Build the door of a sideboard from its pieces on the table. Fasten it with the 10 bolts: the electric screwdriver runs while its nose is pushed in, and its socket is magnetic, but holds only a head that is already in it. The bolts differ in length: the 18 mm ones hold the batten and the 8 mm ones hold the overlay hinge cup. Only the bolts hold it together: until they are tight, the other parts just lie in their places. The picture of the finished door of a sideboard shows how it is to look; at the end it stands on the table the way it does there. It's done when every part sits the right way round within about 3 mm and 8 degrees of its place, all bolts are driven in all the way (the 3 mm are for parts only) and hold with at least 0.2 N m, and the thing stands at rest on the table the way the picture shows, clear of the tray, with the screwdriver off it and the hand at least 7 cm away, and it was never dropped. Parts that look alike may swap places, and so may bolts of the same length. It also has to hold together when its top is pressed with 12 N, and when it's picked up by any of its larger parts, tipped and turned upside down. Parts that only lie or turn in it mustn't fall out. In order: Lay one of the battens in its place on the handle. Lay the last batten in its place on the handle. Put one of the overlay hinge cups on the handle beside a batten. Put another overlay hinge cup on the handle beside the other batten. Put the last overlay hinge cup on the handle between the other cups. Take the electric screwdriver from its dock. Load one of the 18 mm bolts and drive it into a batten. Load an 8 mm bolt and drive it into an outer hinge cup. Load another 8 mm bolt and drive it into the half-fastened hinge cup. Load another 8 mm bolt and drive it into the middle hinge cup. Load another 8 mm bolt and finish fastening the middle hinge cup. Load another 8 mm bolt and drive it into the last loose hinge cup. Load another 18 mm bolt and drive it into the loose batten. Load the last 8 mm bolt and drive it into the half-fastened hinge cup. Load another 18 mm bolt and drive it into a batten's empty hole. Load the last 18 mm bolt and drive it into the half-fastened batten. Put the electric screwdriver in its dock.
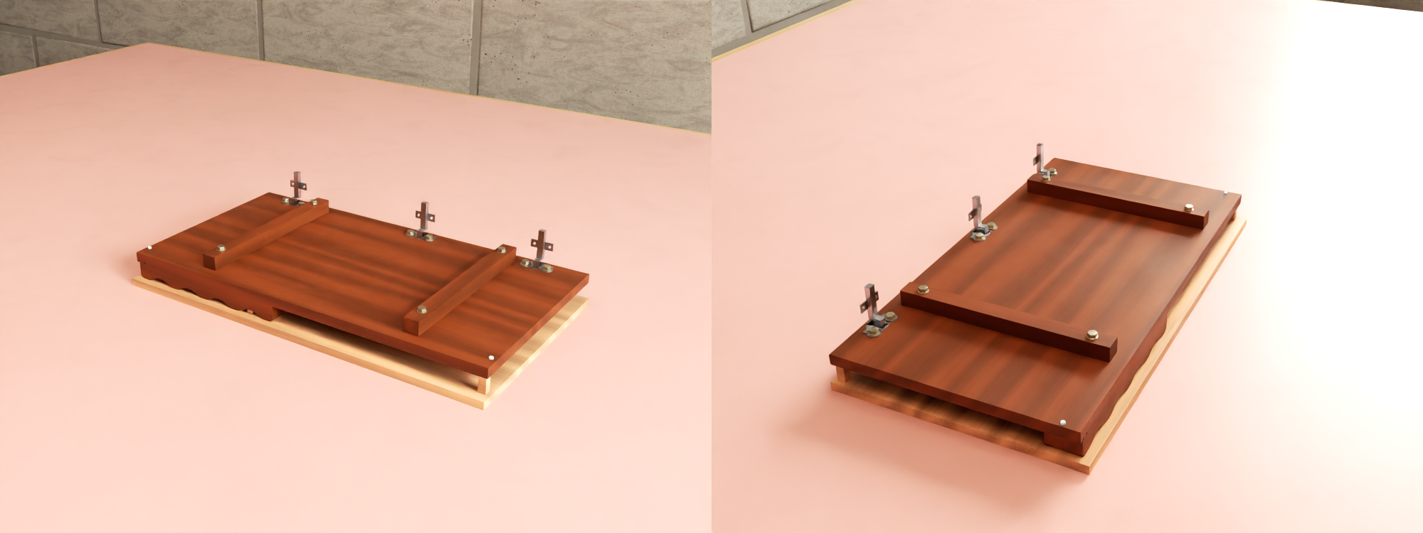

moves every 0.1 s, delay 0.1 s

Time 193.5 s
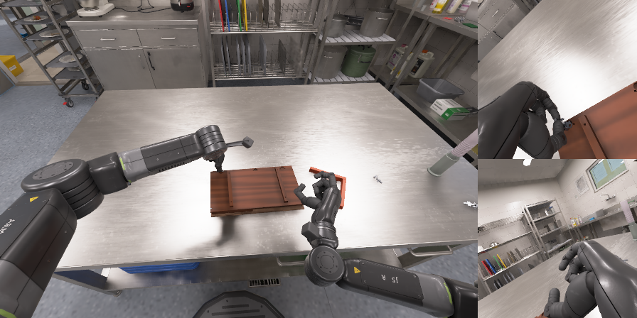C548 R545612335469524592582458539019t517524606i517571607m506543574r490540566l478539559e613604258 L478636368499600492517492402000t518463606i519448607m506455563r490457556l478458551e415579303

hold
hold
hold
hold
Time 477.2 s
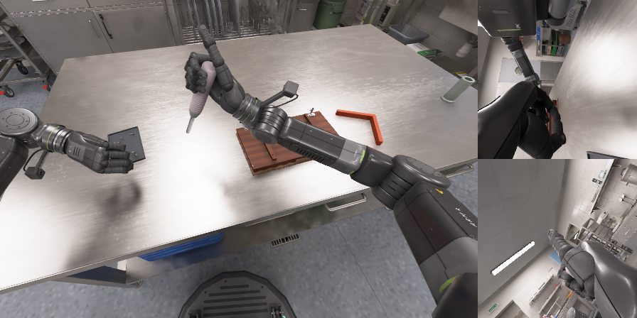C554 R473546333421457457469467589000t567594580i522539573m505535570r489531566l472541573e588584297 L434606322564566540434521572000t517461606i519448608m506457571r490460563l478460557e380584250

R464502475500489501500 L511508487510518499500
R473509481500492501500 L511508488509516499500
R482516487500495500500 L509508489508514500500
R491519493 L509507490507512500500
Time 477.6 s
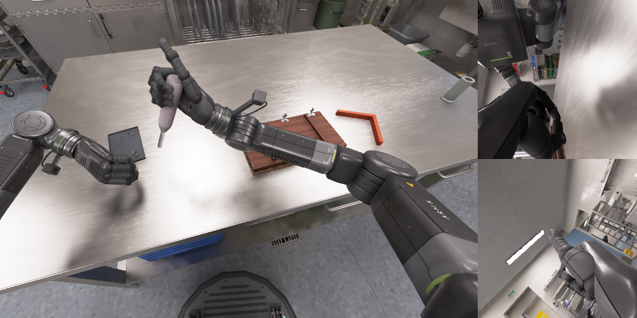C554 R460548324428455447458467585000t567594580i522539573m505535570r489531565l472541573e576584301 L438609317573560532452512587000t517461606i519448608m506457571r490460563l478460557e382587252

R497517496 L508505492506511500500
R501513499501500500500 L507504494505509500500
R501508499 L505503496504507500500
R501503499 L504502496503505500500
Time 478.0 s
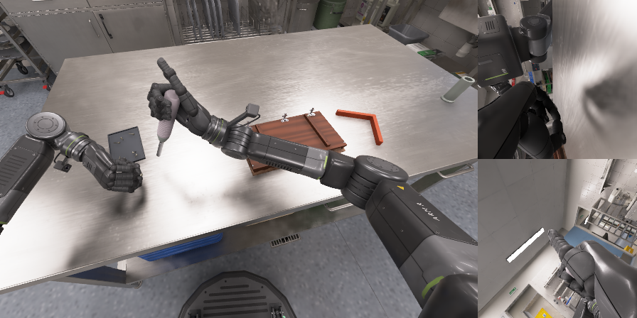C554 R459555323429455446457467584000t567594580i522539573m505535570r489531565l472541573e573587300 L440612314578557526465504594000t517461606i519448608m506457571r490460563l478460557e384588253

hold
L502499498501501500500
L501499499
hold
hold
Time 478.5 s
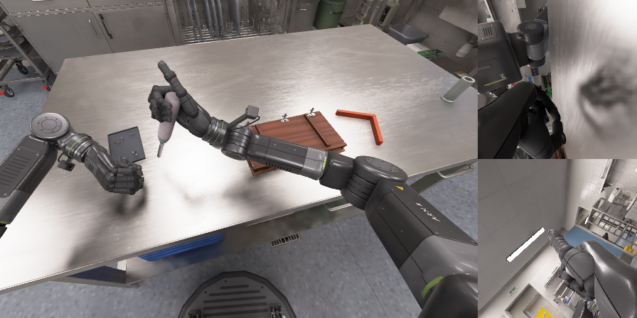C554 R459556323429455446457467584000t567594580i522539573m505535570r489531565l472541573e573587300 L441613314579556525468502595000t517461606i519448608m506457571r490460563l478460557e385589254

hold
Lt501498499i501503498m500500499r500499499
Lm500500498r500499498l500500498
hold
Lt500497499m500500498r500500498
Ll501499499
